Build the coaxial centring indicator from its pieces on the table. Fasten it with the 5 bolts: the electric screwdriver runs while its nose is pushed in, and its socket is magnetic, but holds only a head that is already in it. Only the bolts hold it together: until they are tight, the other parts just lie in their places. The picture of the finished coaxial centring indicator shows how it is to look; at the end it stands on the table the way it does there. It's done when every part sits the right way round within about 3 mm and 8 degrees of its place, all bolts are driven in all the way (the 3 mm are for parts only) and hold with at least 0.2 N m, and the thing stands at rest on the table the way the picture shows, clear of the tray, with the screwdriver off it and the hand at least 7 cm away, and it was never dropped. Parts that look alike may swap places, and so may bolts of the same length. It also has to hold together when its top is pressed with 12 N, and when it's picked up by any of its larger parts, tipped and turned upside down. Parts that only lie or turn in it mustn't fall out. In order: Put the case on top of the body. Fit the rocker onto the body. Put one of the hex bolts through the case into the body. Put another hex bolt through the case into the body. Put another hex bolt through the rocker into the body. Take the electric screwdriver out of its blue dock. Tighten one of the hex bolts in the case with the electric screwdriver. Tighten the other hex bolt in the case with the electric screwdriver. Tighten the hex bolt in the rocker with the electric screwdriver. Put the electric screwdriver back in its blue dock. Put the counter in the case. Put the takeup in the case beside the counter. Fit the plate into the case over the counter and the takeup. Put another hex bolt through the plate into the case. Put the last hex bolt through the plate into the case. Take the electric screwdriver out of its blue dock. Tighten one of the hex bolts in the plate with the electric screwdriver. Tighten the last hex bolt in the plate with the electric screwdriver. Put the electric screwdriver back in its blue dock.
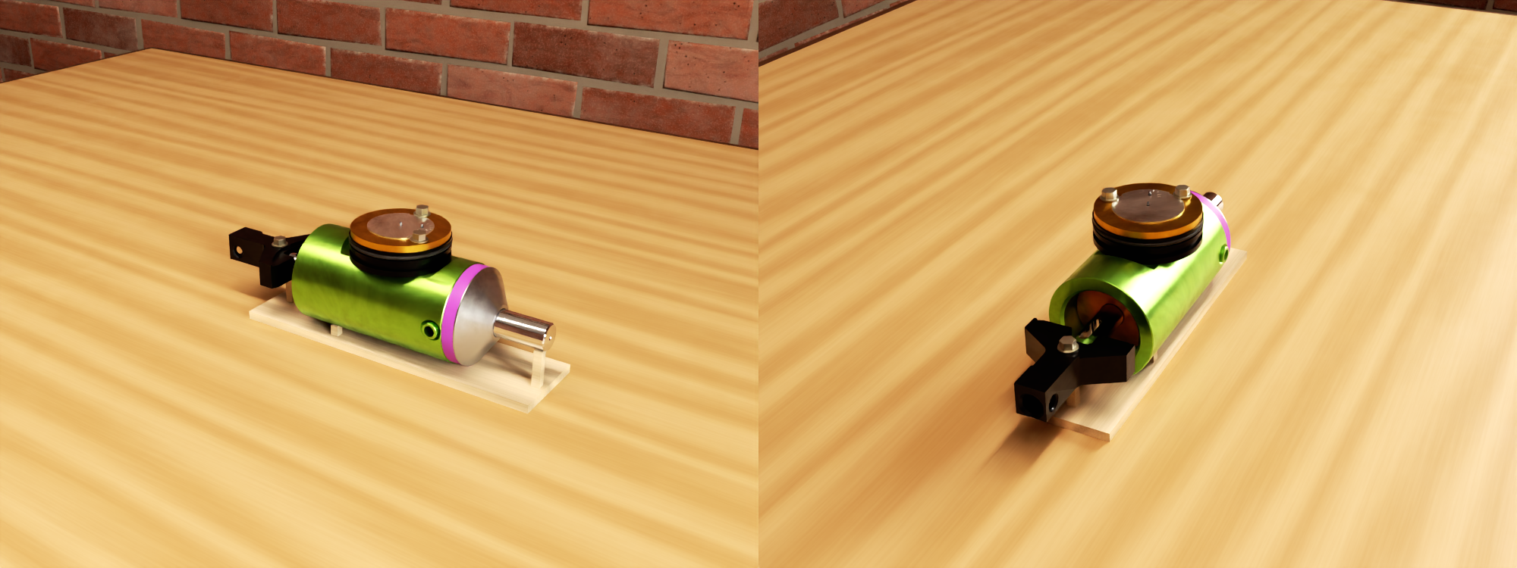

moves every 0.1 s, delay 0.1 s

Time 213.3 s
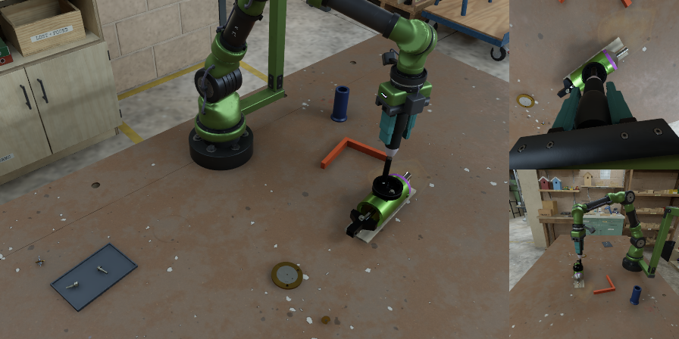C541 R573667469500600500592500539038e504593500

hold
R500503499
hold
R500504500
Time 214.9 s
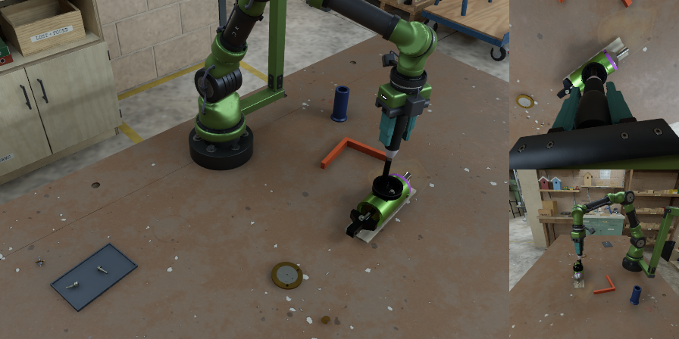C541 R573669469500600500592500539038e505594500

R500504500
hold
hold
hold
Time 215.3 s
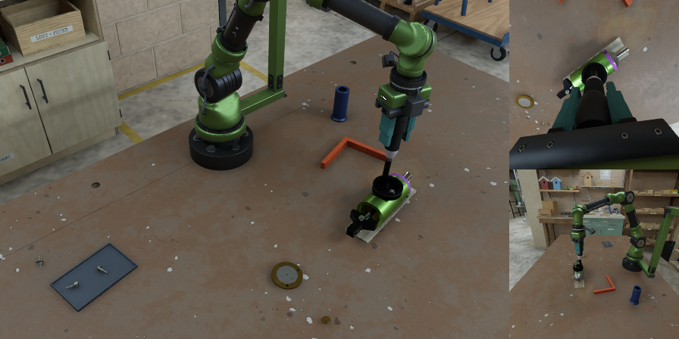C541 R573669469500600500592500539038e505594500

hold
R500504500
hold
hold
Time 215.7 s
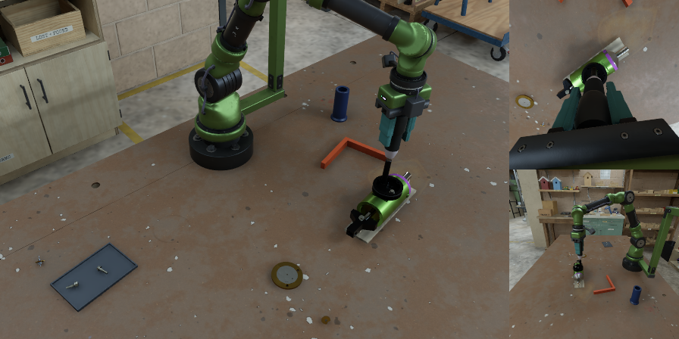C541 R573669469500600500592500539038e505594500

hold
R500504500
hold
hold
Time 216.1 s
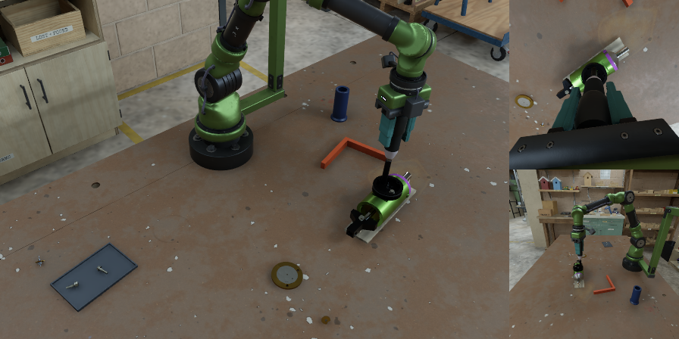C541 R573669469500600500592500539038e505594500

hold
R499504500
hold
hold
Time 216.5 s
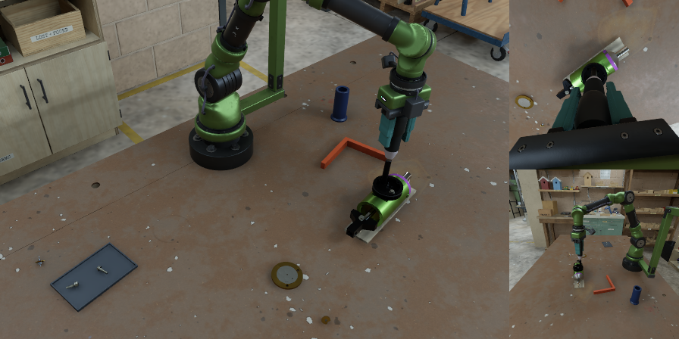C541 R573669469500600500592500539038e504594500

R500505500
hold
hold
R499505499
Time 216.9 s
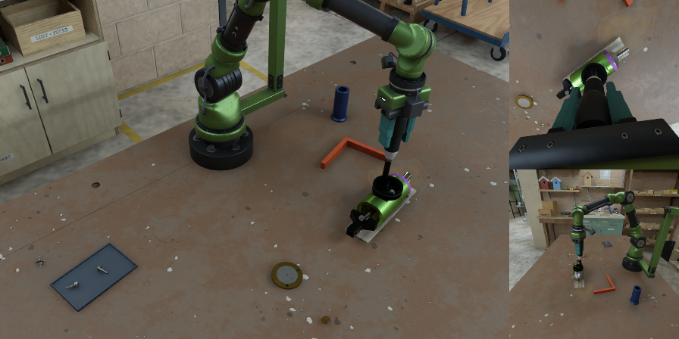C541 R573669469500600500592500539038e505594500

hold
hold
hold
hold
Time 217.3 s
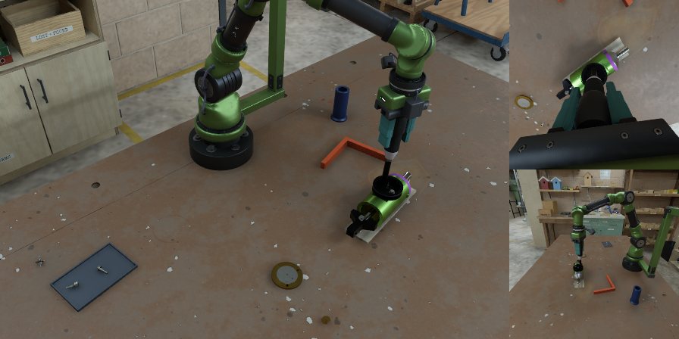C541 R573669469500600500592500539038e504594500

hold
hold
hold
R499504500
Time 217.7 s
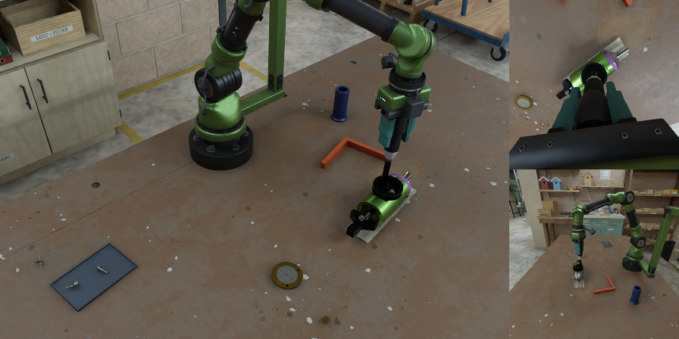C541 R573669469500600500592500539038e504594500

R500500499500498500500
R500496499500496500500
R500495499500496500500
R500494500
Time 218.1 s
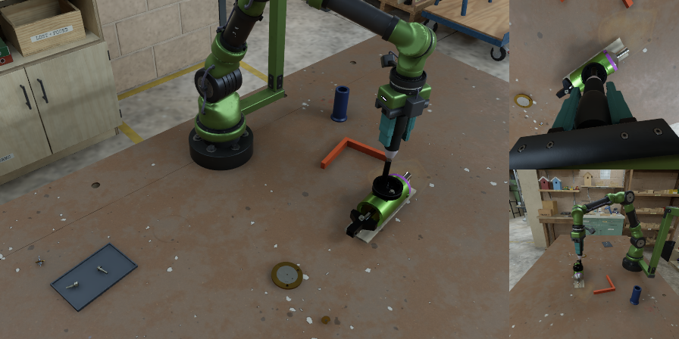C541 R573668469500600501591500542038e504594500

R500493500
R500494500
hold
hold
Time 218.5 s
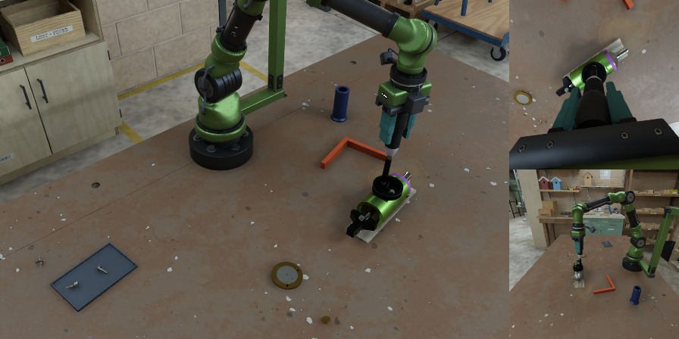C541 R573667469500600500590500543038e504593500

hold
hold
hold
hold
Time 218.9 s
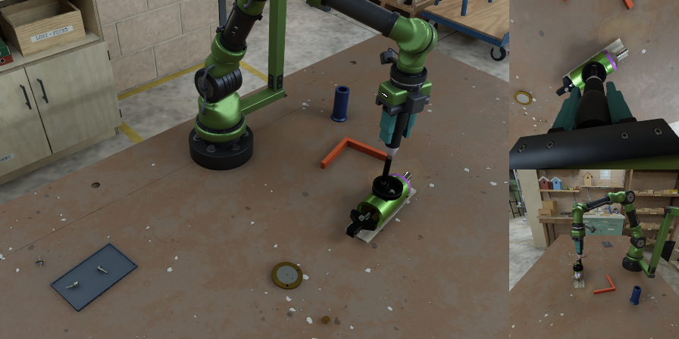C541 R573667469500600500590500543038e504593500

hold
hold
hold
hold
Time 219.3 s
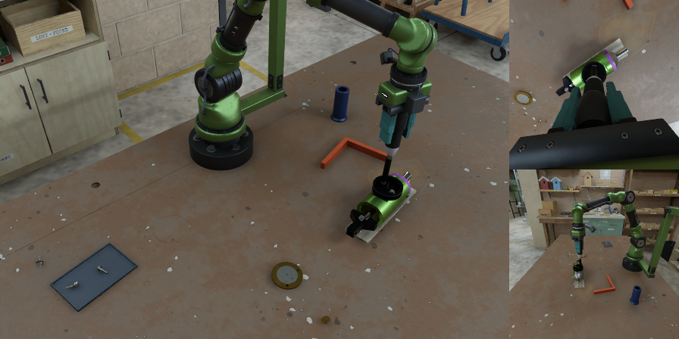C541 R573667469500600500590500543038e504593500

R500497500
R500490500
R501484497500501500500
R505486485500503500500
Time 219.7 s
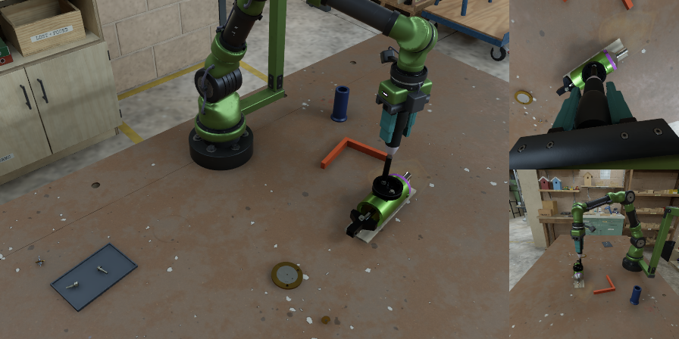C541 R573664469500600500590500543038e504593501

R508493475499504500500
R506500477499504500500
R504504486
R502505494
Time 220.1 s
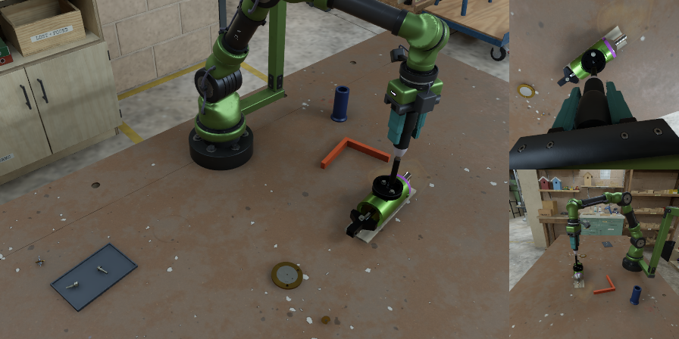C541 R576662460500600500592500538038e508596496

R500503498500501500500
R500501500
R500500500
hold
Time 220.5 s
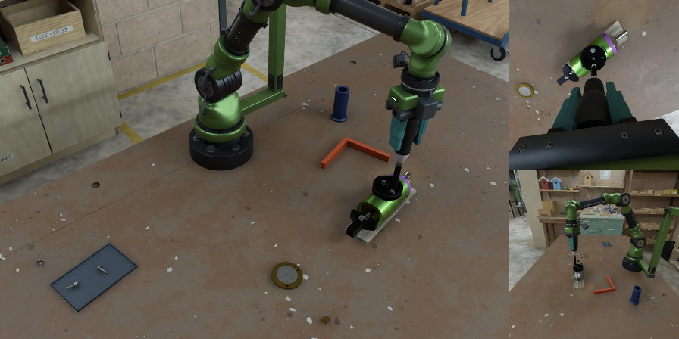C541 R576664459500600500593500537038e508597496

hold
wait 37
R499501500
R498502501
R499502501
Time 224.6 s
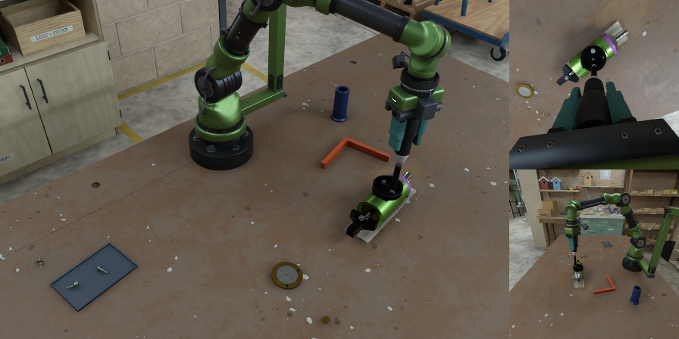C541 R575664460500600499593500538038e508596496

R500502501
R500503501
R500503501
R500502500
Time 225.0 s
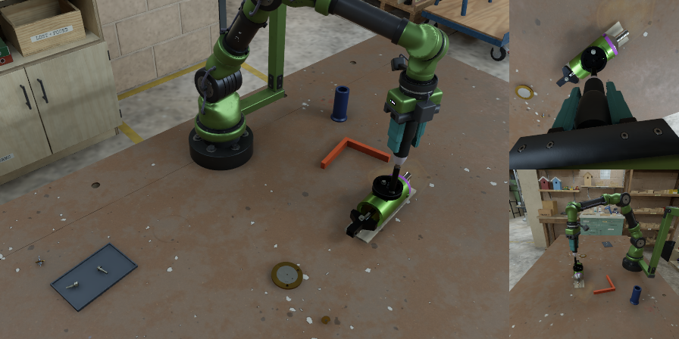C541 R575666460500600499593500538038e508596496

R499502500
R499503500
R500504500
R500505500
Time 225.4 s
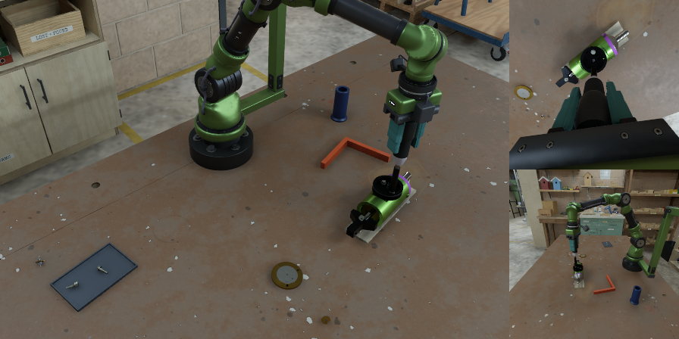C541 R575666460500600499593500538038e508596496

R499505500
R499505500
hold
hold
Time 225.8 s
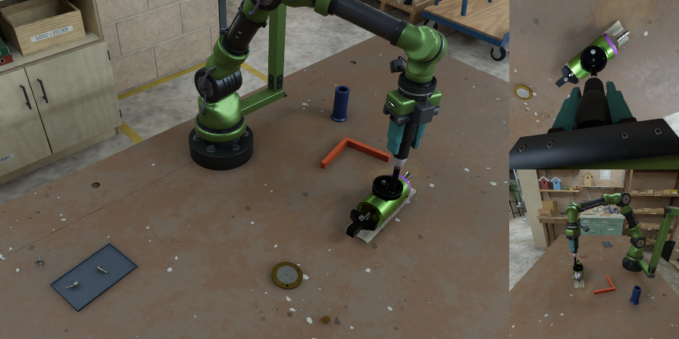C541 R576667460501600499593500538038e507596496

hold
hold
hold
hold
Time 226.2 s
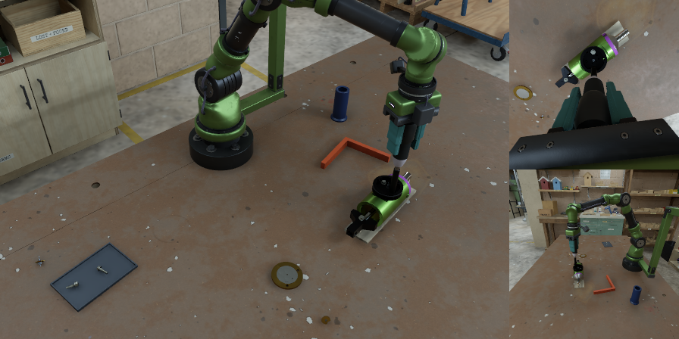C541 R575667460501600499593500537038e508596496

R500503500
hold
hold
R499503500
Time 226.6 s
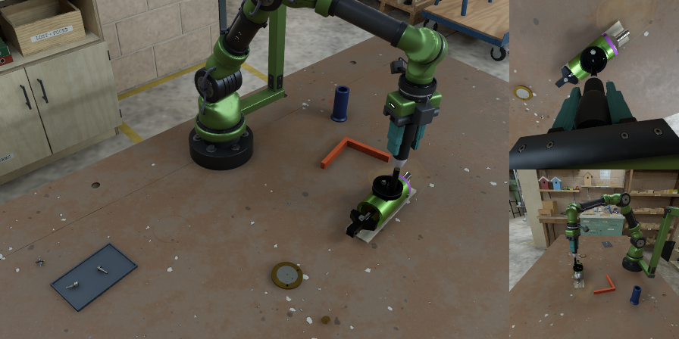C541 R576667460500600499593500537038e508596496

hold
hold
R500504501
hold
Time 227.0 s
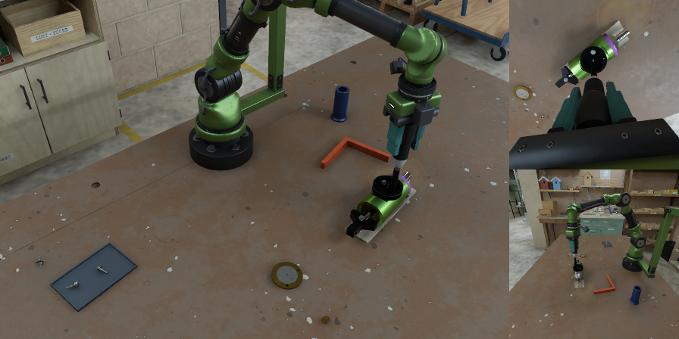C541 R576667460500600499593500537038e508596496

hold
R499504500
hold
hold
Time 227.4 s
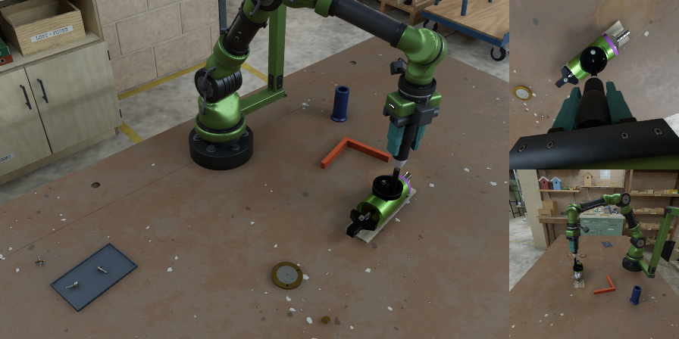C541 R576668460500600499593500537038e508596496

R499504501
hold
R500504501
R500505500
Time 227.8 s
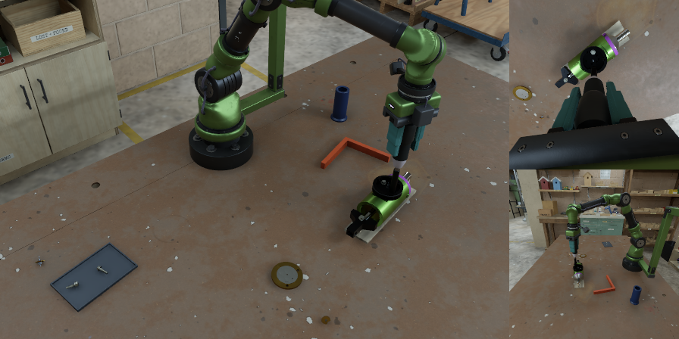C541 R576668460500600499593500537038e508596496

hold
hold
R499504501
hold
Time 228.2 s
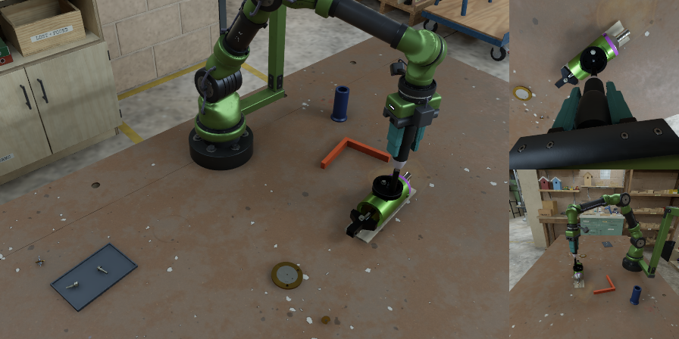C541 R576668460500600499593500537038e508596496

hold
hold
R500504501
R500504500
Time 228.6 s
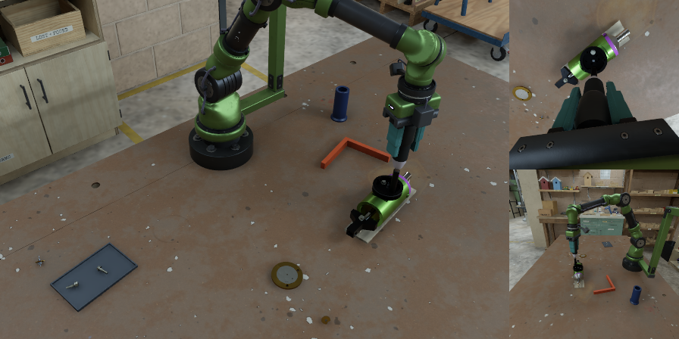C541 R576668460500600499593500537038e508596496

R500504500
hold
R500504500
R500505501
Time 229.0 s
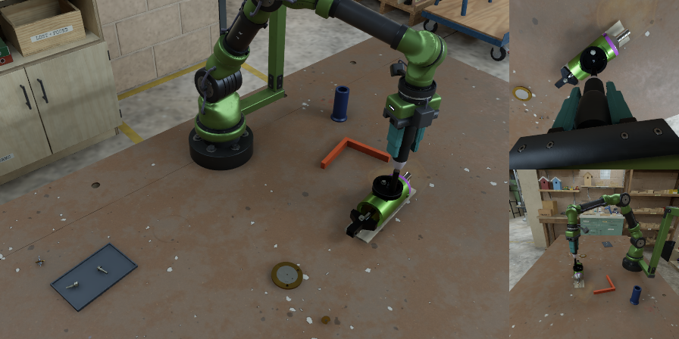C541 R576669460500600499593500537038e508597496

hold
hold
hold
R499504500
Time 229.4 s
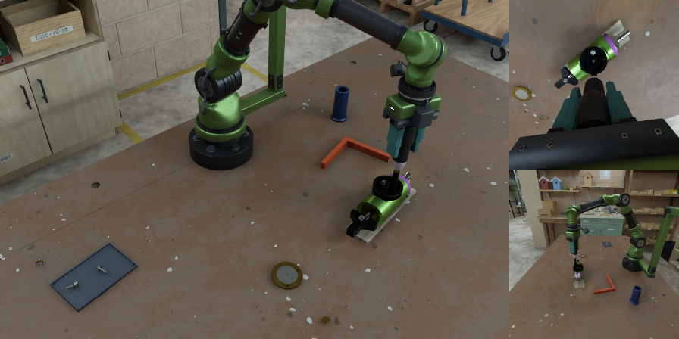C541 R576669460500600499593500537038e508597496

hold
R499505500
hold
hold
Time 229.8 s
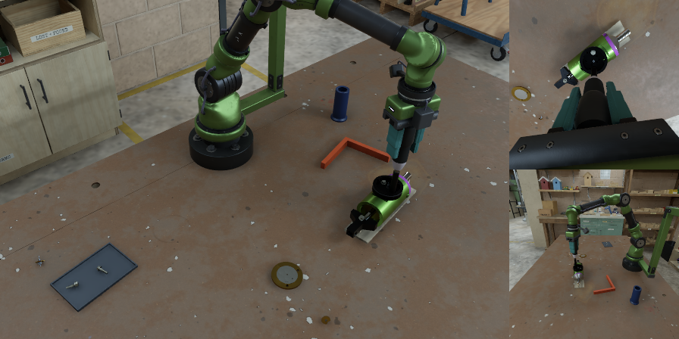C541 R576669460500600499593500538038e508597496

hold
R499505500
hold
R500505500
hold
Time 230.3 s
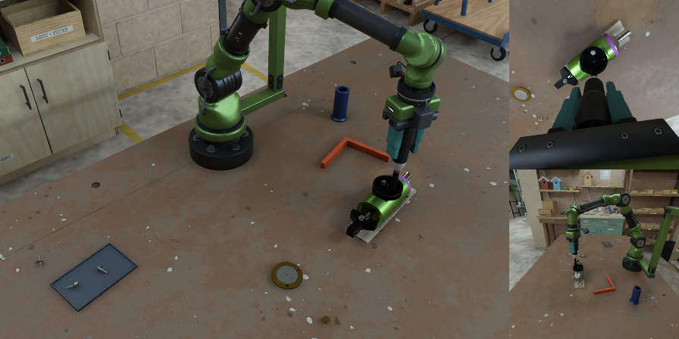C541 R576669460500600499593500538038e508597496

hold
hold
R500506500
hold
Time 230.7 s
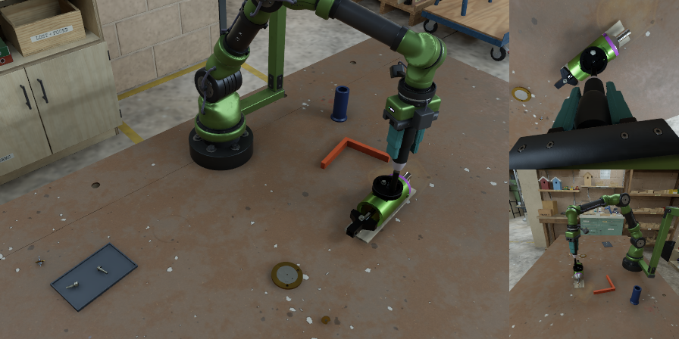C541 R576669460500600499593500537038e508597496

hold
hold
hold
hold
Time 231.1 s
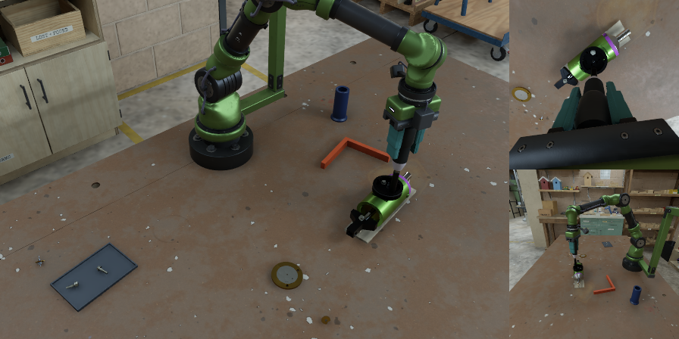C541 R576669460500600500593500537037e508597496

hold
hold
R499503500500499500500
R500499500500496500500
R500496500500496501500
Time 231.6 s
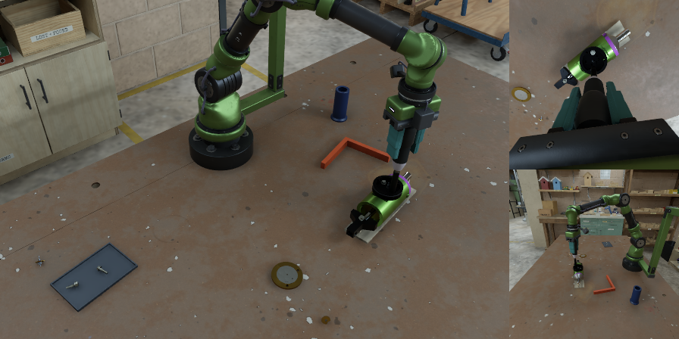C541 R576669460500600500592500539038e508597496

R500495500
R499494500
R499493500500500500500
hold
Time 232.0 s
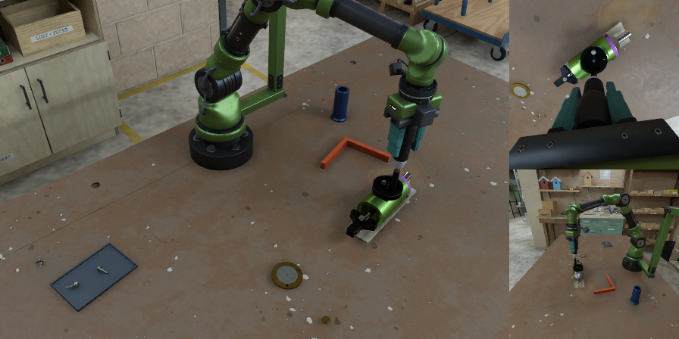C541 R576667460500600499591500541038e508597496

hold
hold
hold
hold
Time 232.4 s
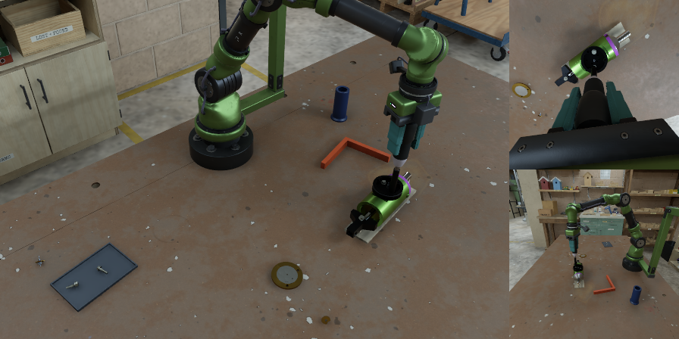C541 R576667460500600499591500541038e508597496

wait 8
R501497500
R501491500
R498487498
R490490491500503500500
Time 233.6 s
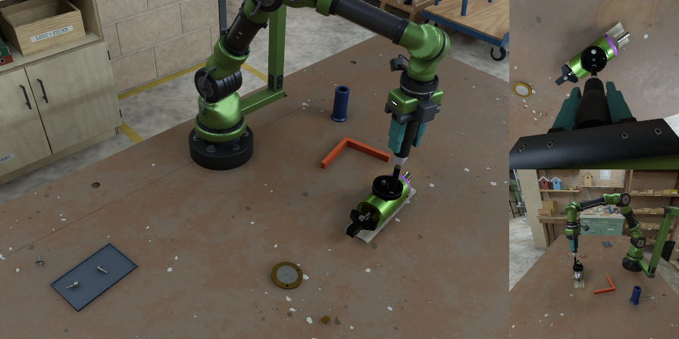C541 R575664460500600500591500541038e508596496

R480496483500506500500
R471503477500509500500
R468508474500510500500
R470510476500509500500
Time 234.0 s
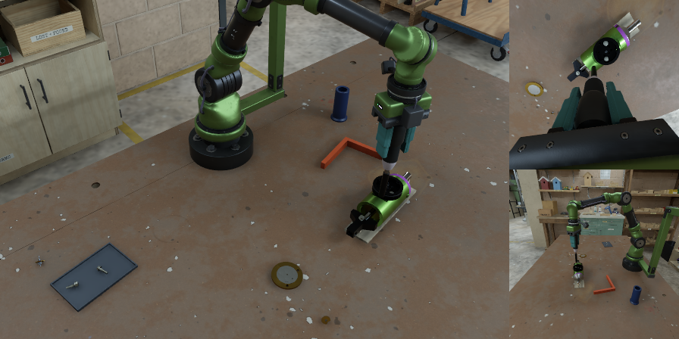C541 R565665451500600500595500530038e503594496

R476509482500507500500
R485507489500505500500
R492505494500503500500
R497504498
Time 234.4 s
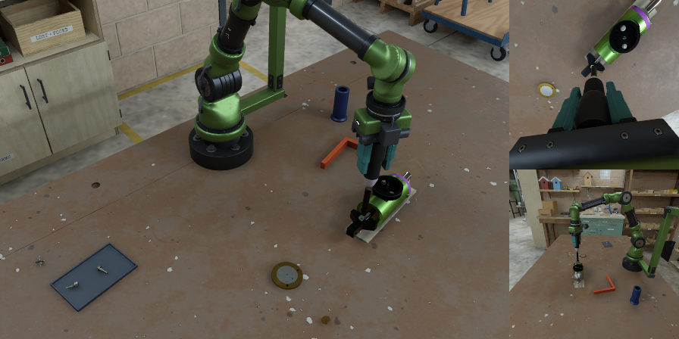C541 R557669445500600500597500523038e500594495

R499502499
R500501500
hold
hold
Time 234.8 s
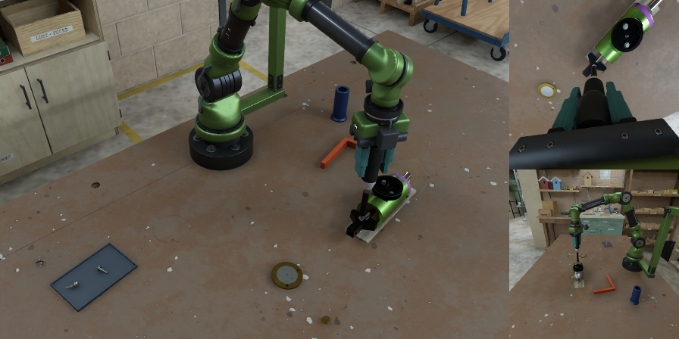C541 R557670445500600500597500522038e500594495

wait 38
R500500500
R500502501
R499503502
R500502502
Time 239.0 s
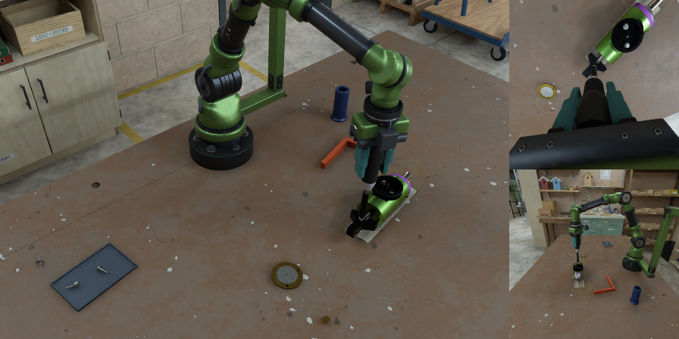C541 R557671445500600500597500522038e500594495

R500501501
R500502500
R500502500
R500503500
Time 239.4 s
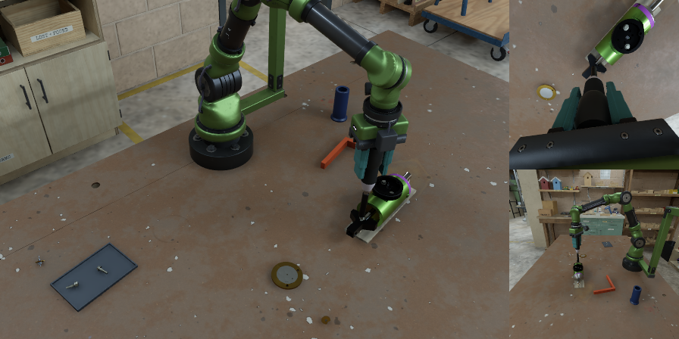C541 R557671445500600499597500522038e500594495

R500504500
R500505501
R499505501
R499506501
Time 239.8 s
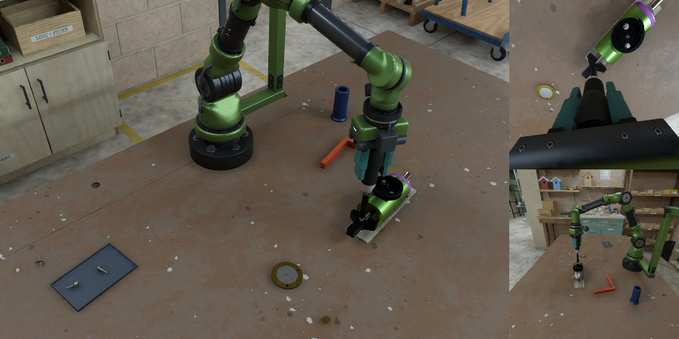C541 R557672445501600499597500522038e500594495

hold
hold
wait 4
R501503502
R501499502
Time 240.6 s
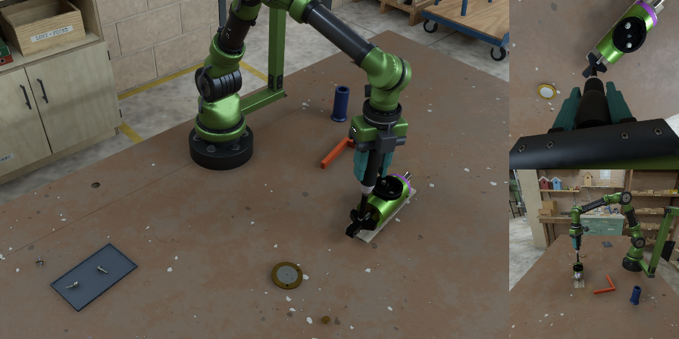C541 R557672445500600498597501522038e500594495

R501497501
R501497501
R500496500
hold
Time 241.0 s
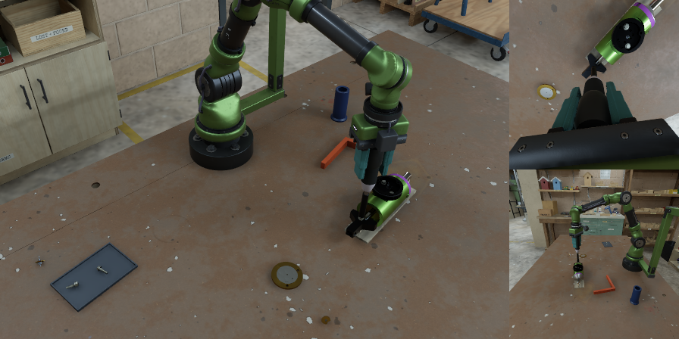C541 R557671446500600500597500522038e500594495

hold
hold
R501498500
hold
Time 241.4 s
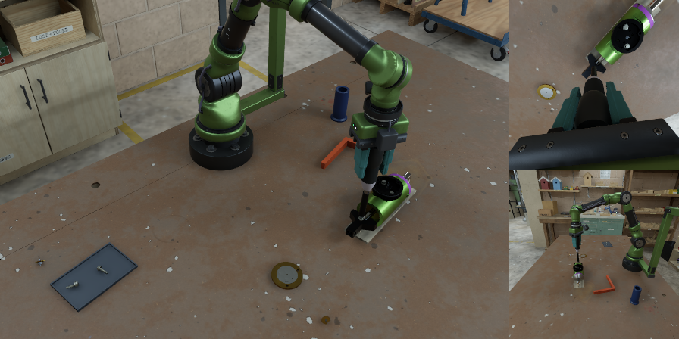C541 R557670445500600500597500522038e500594495

R500499500
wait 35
R500500500
R499502500
R499503500
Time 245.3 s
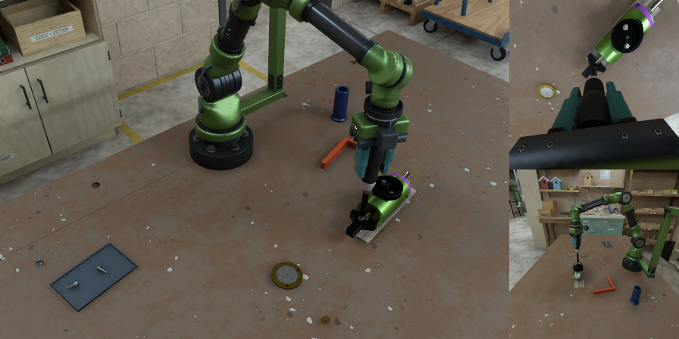C541 R557671445500600500597500522038e500594495

R500502500
R500502500
R500503500
R500504501
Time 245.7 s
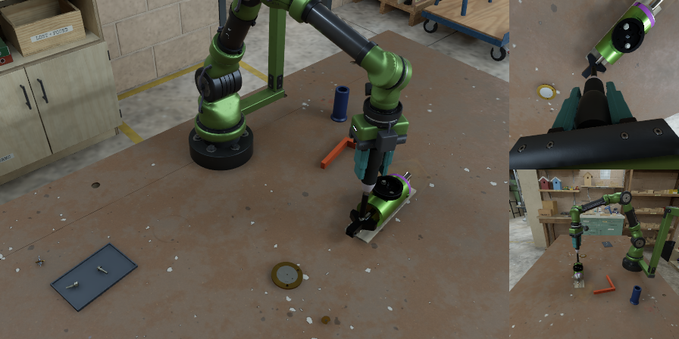C541 R557671445500600499597500522038e500594495

R500505501
R500506501
hold
R500503500
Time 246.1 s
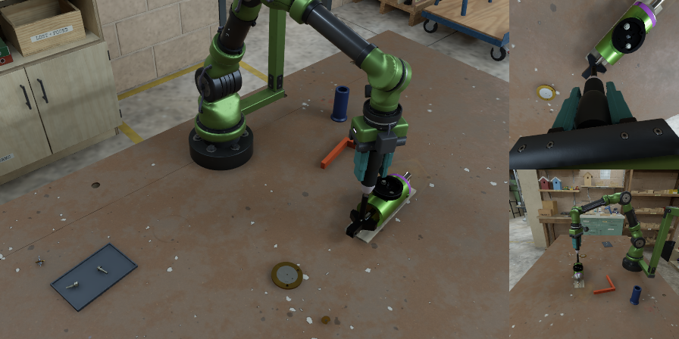C541 R557673445500600499597500522038e501594495

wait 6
R499503501
hold
R500503501
R500503501
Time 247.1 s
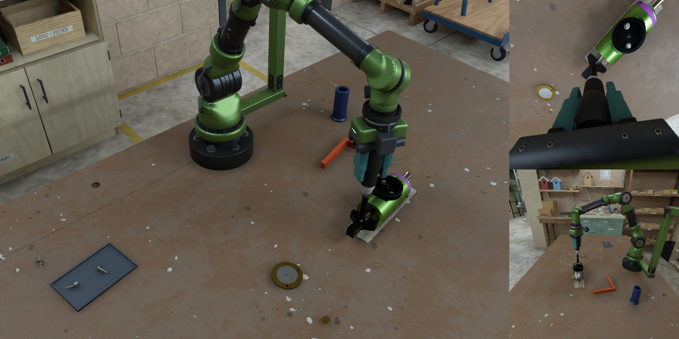C541 R557673445501600499597500522038e500594495

hold
hold
hold
R499504500
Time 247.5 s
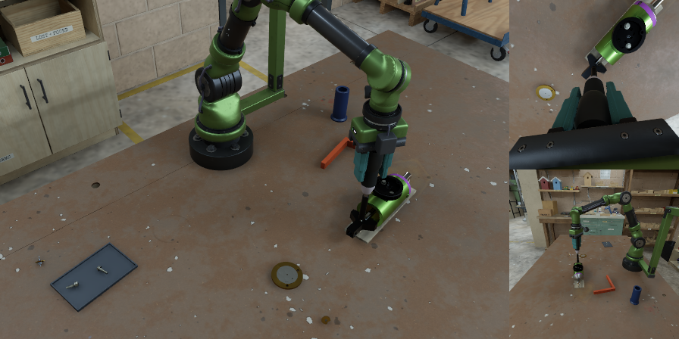C541 R557673445500600499597500522038e501594495

hold
hold
R500504500
hold
